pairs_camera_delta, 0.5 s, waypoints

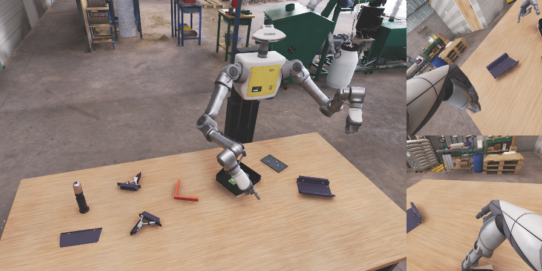R 260 273 1388, 50 46 74, 31 70 -64, 73, tips 9 -10 133, 17 112 134, 6 47 80, -11 44 72. L 851 -15 1572, -3 81 58, 14 -57 81, 0, tips 19 -45 122, 20 -54 123, 7 -48 70, -11 -46 62. Base. Camera 1892, 4 -81 -58

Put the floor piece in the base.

R: position x=+141 y=-12 z=-9 rotation rx=-11.4 ry=-29.4 rz=+38.1 grip=+1 thumb thumb_x=+0 thumb_y=+0 thumb_z=+0 index index_x=+0 index_y=+0 index_z=+0 middle middle_x=+0 middle_y=+0 middle_z=+0 ring ring_x=+0 ring_y=+0 ring_z=+0 | L: rotation rx=-0.1 ry=-0.1 rz=+0.1 thumb thumb_x=+0 thumb_y=-4 thumb_z=-1 index index_x=+1 index_y=+4 index_z=-2 middle middle_x=+0 middle_y=+0 middle_z=+0 ring ring_x=+0 ring_y=+0 ring_z=-1 | base forward=+0 left=+1 turn_left=+0.0
